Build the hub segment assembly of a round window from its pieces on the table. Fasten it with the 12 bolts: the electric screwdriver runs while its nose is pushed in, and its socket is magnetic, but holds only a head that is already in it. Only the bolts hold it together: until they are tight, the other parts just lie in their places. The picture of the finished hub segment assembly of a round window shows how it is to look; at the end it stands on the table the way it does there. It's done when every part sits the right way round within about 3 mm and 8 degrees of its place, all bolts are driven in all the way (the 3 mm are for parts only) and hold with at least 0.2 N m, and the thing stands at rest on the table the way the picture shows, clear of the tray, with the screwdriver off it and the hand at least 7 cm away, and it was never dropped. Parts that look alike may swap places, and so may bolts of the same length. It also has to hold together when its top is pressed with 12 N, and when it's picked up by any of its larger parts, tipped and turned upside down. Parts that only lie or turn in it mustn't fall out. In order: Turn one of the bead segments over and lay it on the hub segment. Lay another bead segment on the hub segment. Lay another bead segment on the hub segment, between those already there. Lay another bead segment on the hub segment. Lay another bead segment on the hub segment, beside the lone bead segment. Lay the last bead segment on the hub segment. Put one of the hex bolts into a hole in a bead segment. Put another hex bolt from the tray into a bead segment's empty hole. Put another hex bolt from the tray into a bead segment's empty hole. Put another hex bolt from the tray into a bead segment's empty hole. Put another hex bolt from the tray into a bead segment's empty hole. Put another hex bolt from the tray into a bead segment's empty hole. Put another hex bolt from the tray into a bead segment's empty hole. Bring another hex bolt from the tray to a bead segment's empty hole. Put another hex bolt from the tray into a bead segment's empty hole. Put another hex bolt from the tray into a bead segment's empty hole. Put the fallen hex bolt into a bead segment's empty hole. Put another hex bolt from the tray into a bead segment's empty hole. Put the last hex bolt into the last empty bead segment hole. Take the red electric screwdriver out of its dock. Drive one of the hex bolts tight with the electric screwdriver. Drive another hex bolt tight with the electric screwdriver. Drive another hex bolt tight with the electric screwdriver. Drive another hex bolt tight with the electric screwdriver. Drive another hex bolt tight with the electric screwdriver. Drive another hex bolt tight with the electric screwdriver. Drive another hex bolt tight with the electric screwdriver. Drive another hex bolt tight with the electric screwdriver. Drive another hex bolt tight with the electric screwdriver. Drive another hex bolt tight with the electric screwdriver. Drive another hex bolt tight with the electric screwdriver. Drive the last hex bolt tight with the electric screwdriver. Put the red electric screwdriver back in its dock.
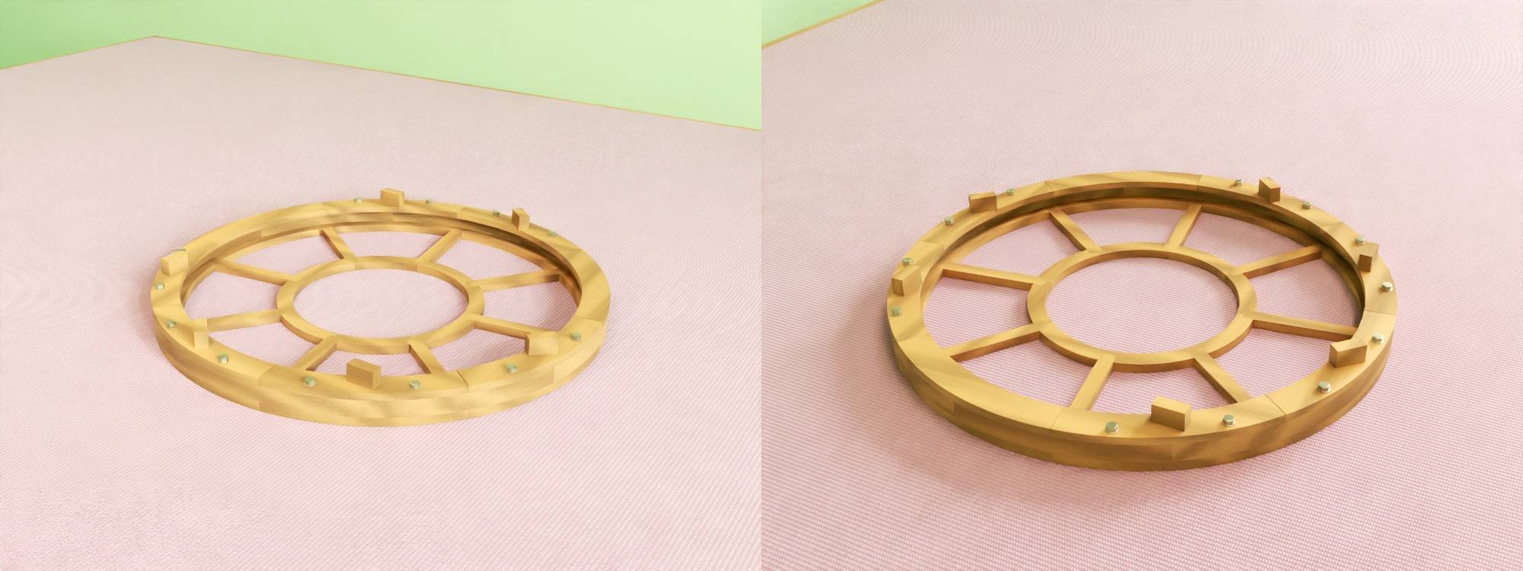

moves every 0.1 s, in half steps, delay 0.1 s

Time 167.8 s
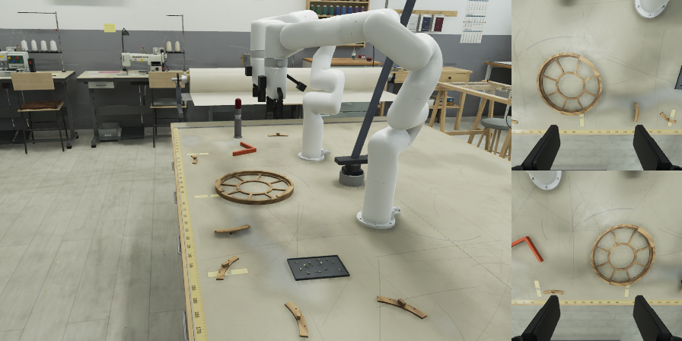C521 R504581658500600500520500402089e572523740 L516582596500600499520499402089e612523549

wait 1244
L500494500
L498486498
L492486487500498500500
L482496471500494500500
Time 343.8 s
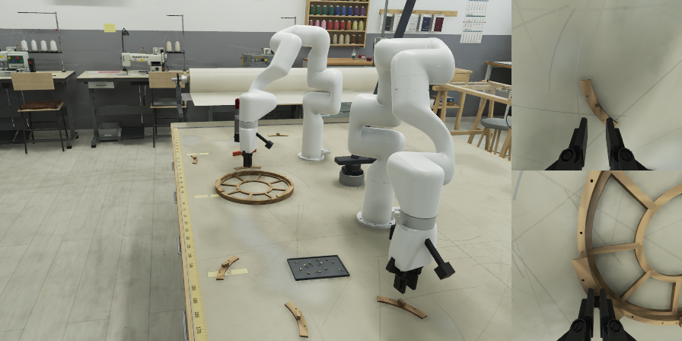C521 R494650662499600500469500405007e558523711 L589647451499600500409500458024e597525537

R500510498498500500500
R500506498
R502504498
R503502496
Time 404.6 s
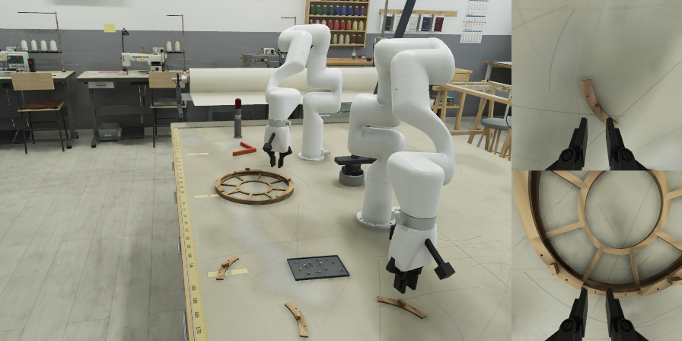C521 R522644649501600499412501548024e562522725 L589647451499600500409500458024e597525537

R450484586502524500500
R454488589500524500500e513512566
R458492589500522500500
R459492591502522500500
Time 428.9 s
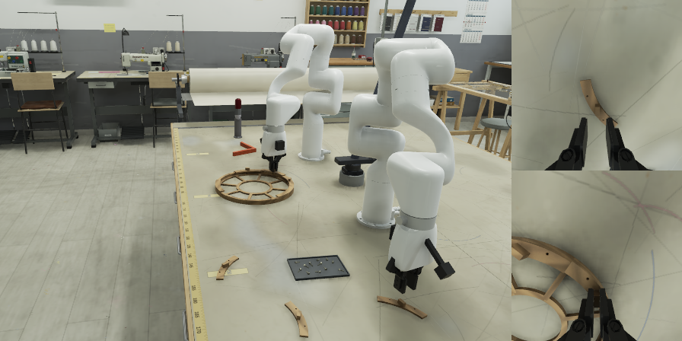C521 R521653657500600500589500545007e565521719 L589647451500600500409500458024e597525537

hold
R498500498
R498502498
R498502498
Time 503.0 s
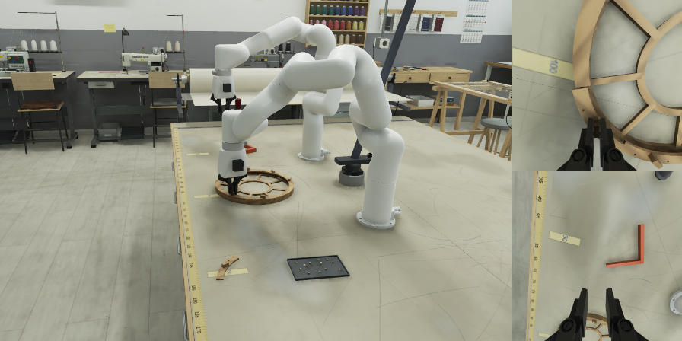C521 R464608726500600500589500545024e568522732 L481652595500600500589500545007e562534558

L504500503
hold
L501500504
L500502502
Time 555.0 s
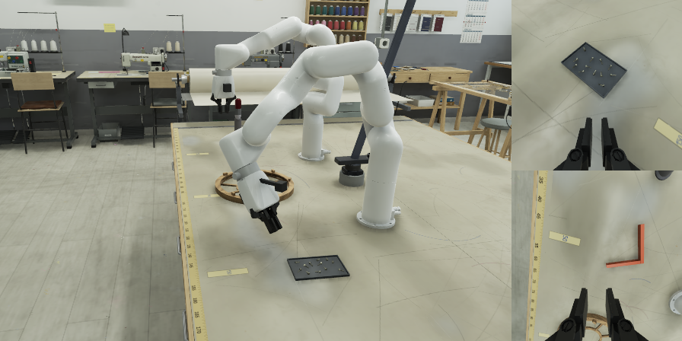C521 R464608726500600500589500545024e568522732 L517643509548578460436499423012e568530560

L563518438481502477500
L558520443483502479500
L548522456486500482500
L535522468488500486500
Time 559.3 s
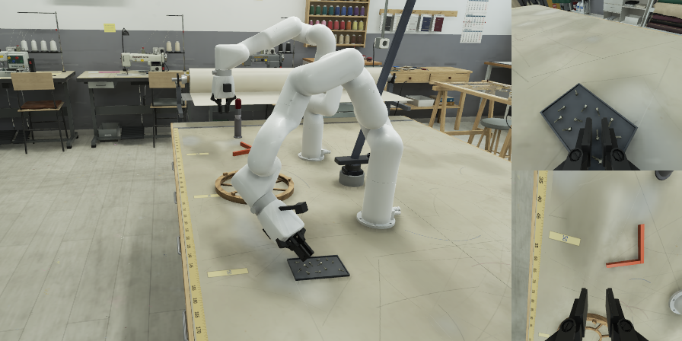C521 R464608726500600500589500545024e568522732 L536652490563557448436500423012e558537559

L500510500500494500500
L498512498500494500500
L498512498
L500510500500498500500
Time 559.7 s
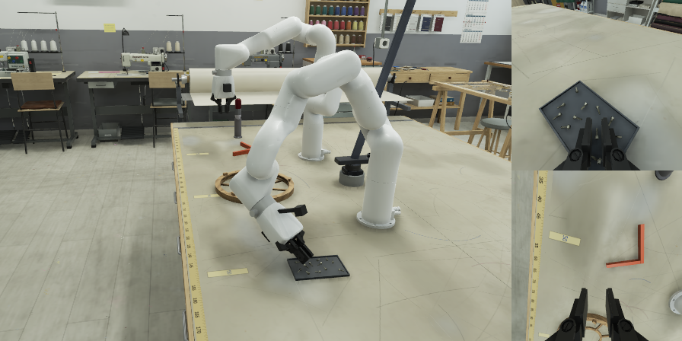C521 R464608726500600500589500545024e568522732 L536654490565557450439500421012e556539559

L500510500
L500508500
L500506498
L498504498
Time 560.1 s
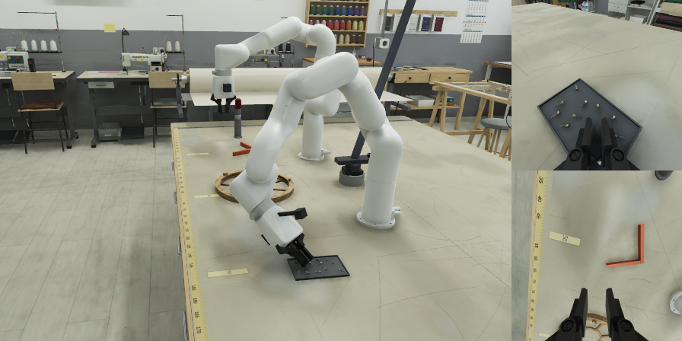C521 R464608726500600500589500545024e568522732 L536656490565557450440500420012e554540559

L500506498
hold
L500504500
L500504500
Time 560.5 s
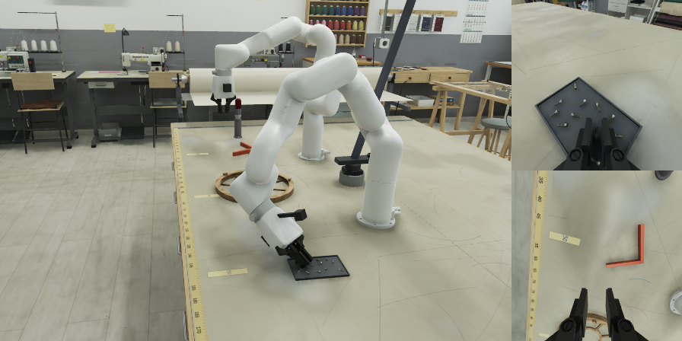C521 R464608726500600500589500545024e568522732 L536657490565557450439500420012e553541559

L500500500
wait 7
L500502500500500500488
hold
hold
hold
hold
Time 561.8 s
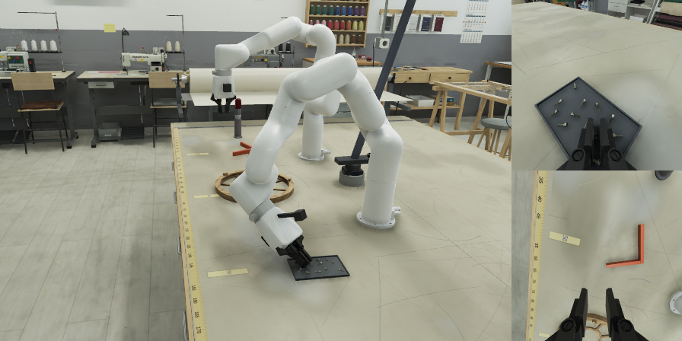C521 R464608726500600500589500545024e568522732 L536657490565557450439500420007e553541559

hold
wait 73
L500500500
L500492502
L497484506
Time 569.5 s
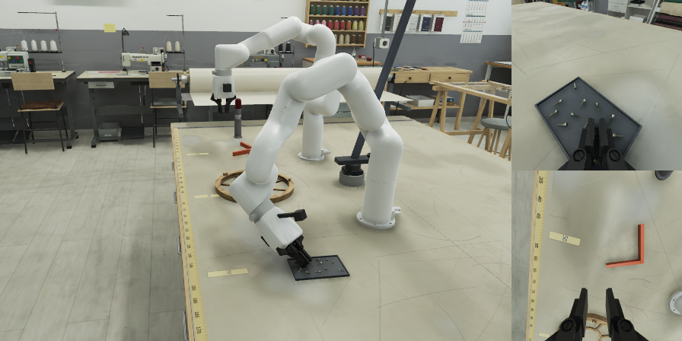C521 R464608726500600500589500545024e568522732 L536657490565557450439500420006e553541559

L490474515503500504500
L484468528509500511500
L476466545517500522500
L470468560524500531500
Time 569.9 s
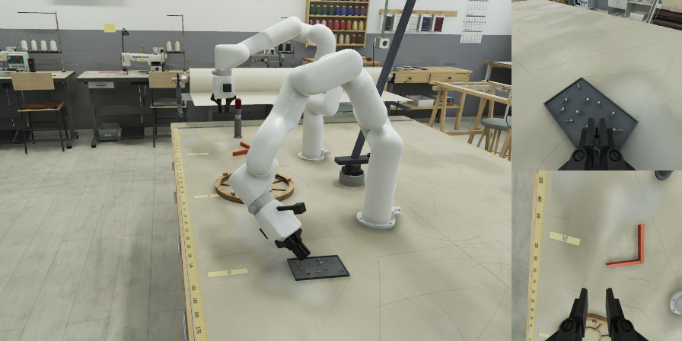C521 R464608726500600500589500545024e568522732 L534652493563561452439499421006e558536559

L464472570527500536500
L463476578529500538500
L467482580529504538500
L469486579531510538500
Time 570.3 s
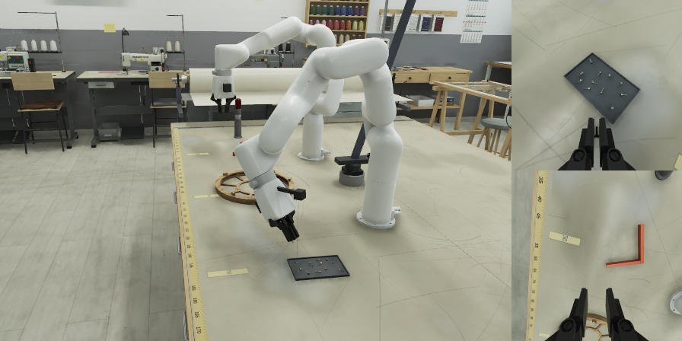C521 R464608726500600500589500545024e568522732 L527646507544582465439499421006e575527558

L471490581531516537500
L473492581532518535500
L477492584532520533500
L481494582532522531500
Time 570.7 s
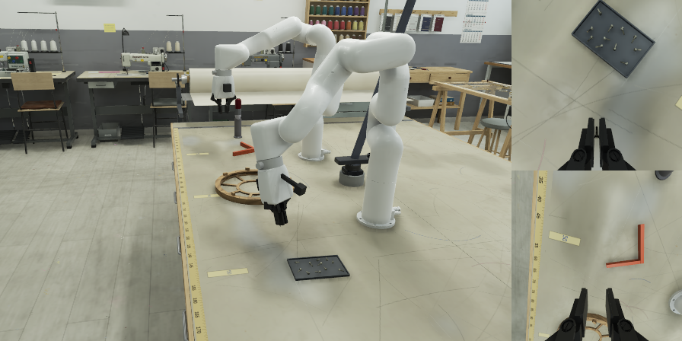C521 R464608726500600500589500545024e568522732 L520643525518597482431499427006e592522557

L482494586532524531500
L486496587532526529500
L489496585533526525500
L492498588532528520500
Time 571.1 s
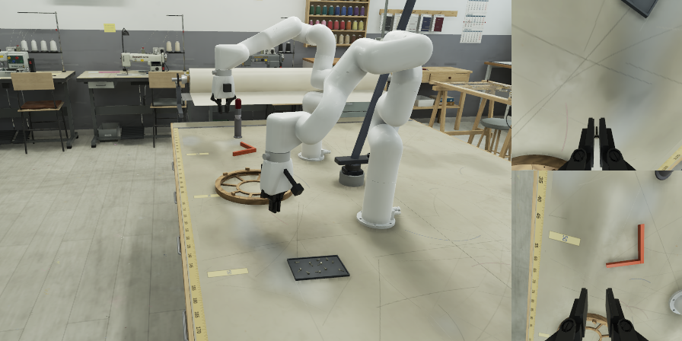C521 R464608726500600500589500545024e568522732 L516642542496600503420498440006e604521556

L494500588530530518500
L495504594528532516500
L497508594521534511500
L502512593512534504500
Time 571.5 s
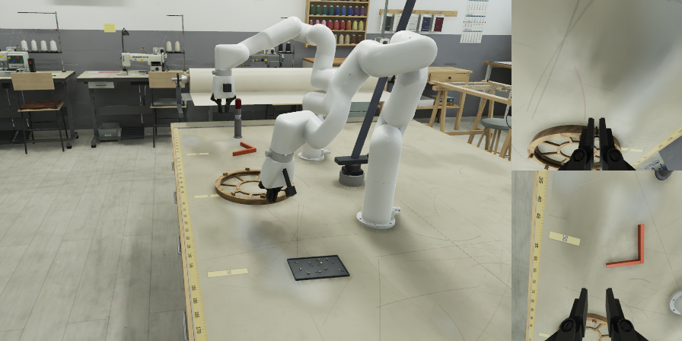C521 R464608726500600500589500545024e568522732 L515642562486595527409498459006e606522554

L504516589506536501500
L506518577502534502500
L509522566500530502500
L508524543500522500500
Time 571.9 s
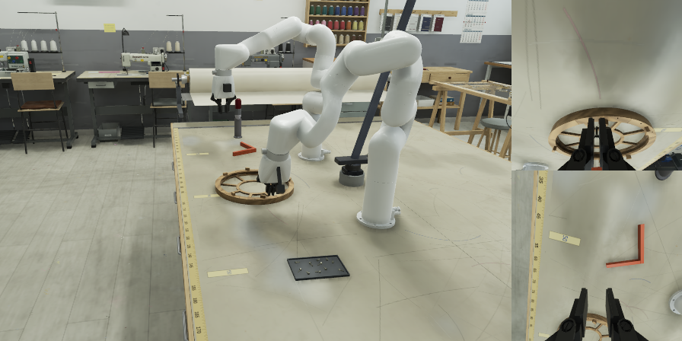C521 R464608726500600500589500545024e568522732 L516645581492593535401498484006e600521557

L504524527500514500500
L500520512
L499512504
L500506500
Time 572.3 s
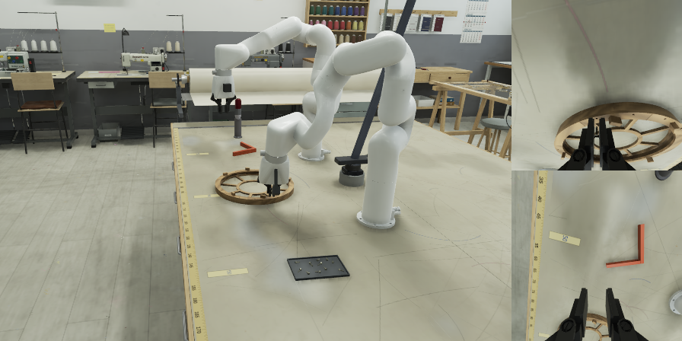C521 R464608726500600500589500545024e568522732 L517650587496594535400497495006e594522561

hold
L502502500
hold
hold
hold
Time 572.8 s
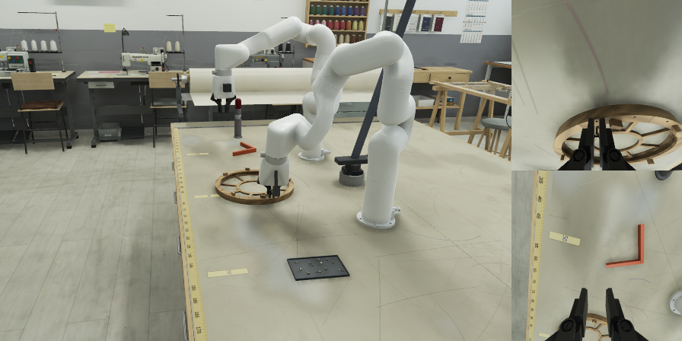C521 R464608726500600500589500545024e568522732 L517651587495594535400497494006e593522562

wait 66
L500502500
L500504500
L500506502
L498506502
L500506502
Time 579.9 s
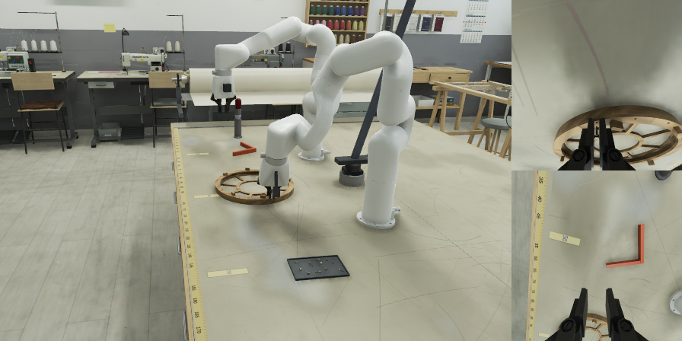C521 R464608726500600500589500545024e568522732 L517651587495594535400497494006e592522562

L500506500
L500506500
hold
L498502500
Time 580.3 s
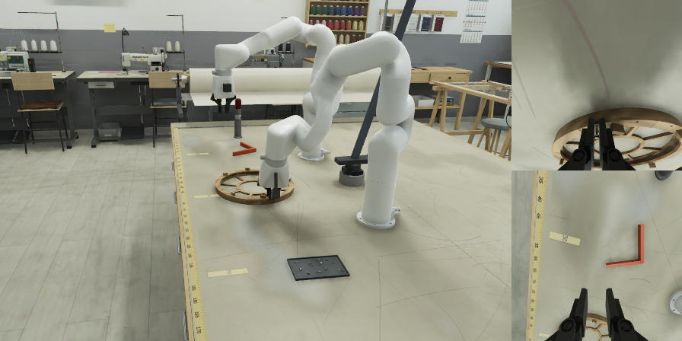C521 R464608726500600500589500545024e568522732 L517653588496594535400497494006e591522563

L500502500
hold
hold
L500502500
hold
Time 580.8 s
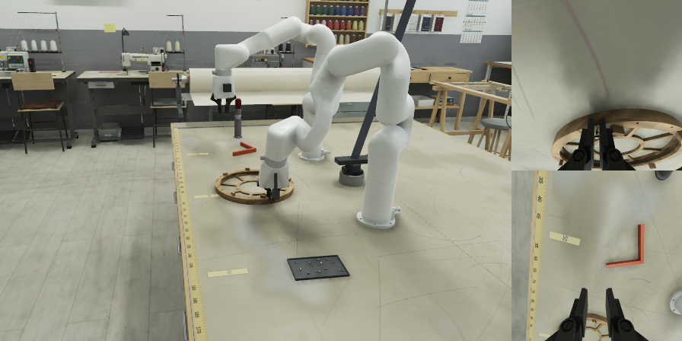C521 R464608726500600500589500545024e568522732 L516653588495594535400497494006e591522564

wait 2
L500500500
hold
L500502500
L500504500
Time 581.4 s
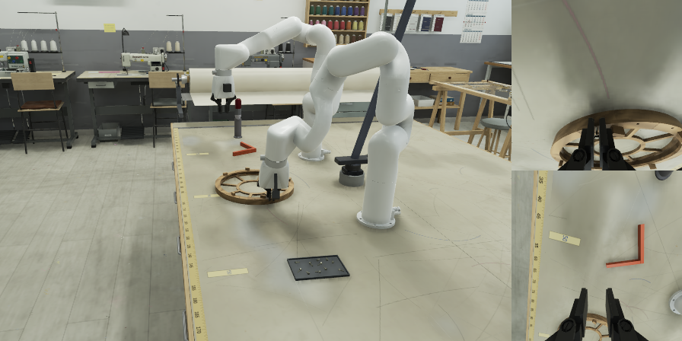C521 R464608726500600500589500545024e568522732 L516654588495594535400497494006e590522564

L500504500
hold
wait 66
L500500500500500500514
L500500500500500500506
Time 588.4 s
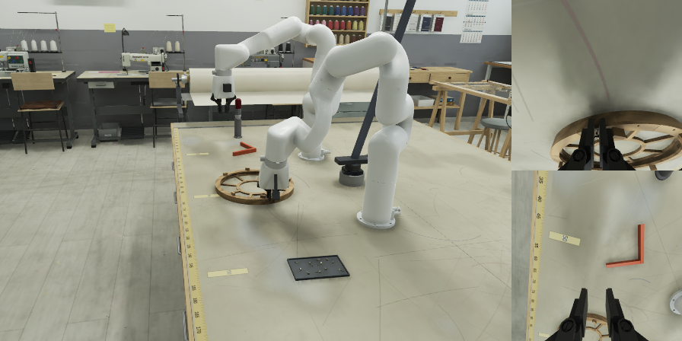C521 R464608726500600500589500545024e568522732 L517654588495594535400497494006e590522564

hold
hold
L500498500
L500492498
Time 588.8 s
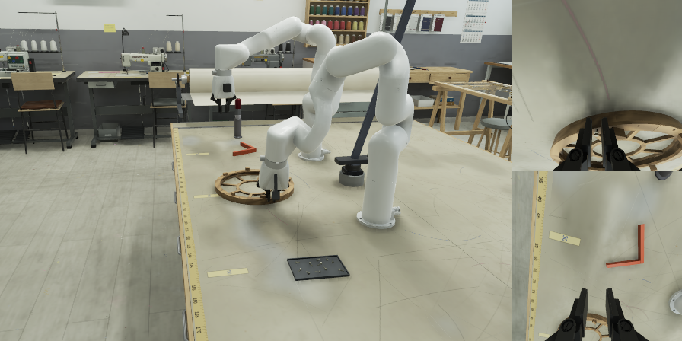C521 R464608726500600500589500545024e568522732 L517654588495594535400497494012e590522564

L501486494
L500476484500496500500
L500468470500490498500
L499468449502478498500
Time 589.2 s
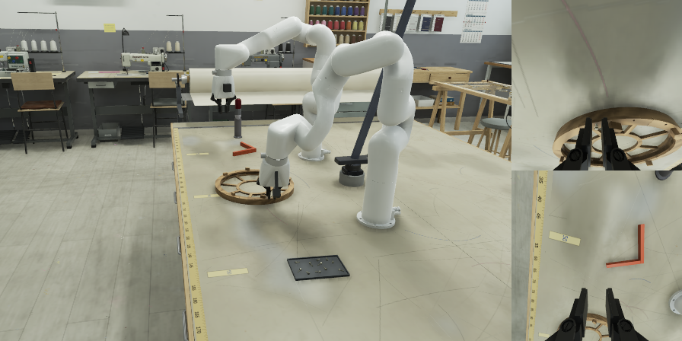C521 R464608726500600500589500545024e568522732 L517650585495594535400497492012e593522562

L501472434502468500500e550498456
L506476424500462500500
L507480420498462498500
L509486415494462497500
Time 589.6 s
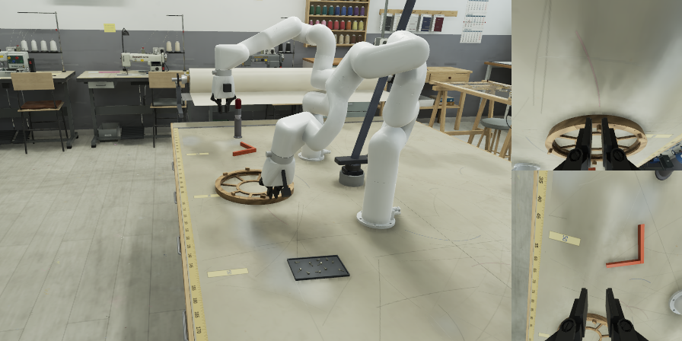C521 R464608726500600500589500545024e568522732 L517644571487593533405498469012e603522553

L510488413489462494500
L515492419485464490500
L517494422482466487500
L523498422478466483500
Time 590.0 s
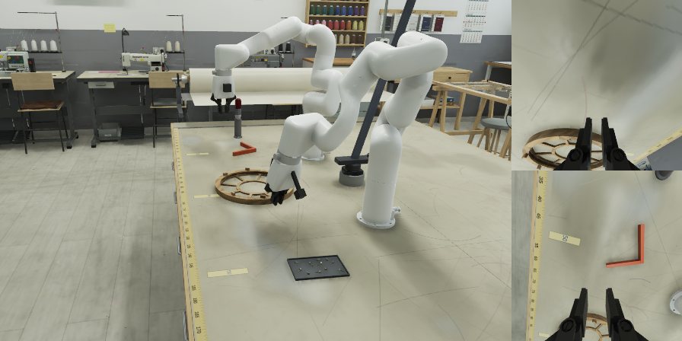C521 R464608726500600500589500545024e568522732 L520642553484596521417498444012e612522552

L523498422478468481500
L527500421479468479500
L529500417477468477500
L531500421479472473500
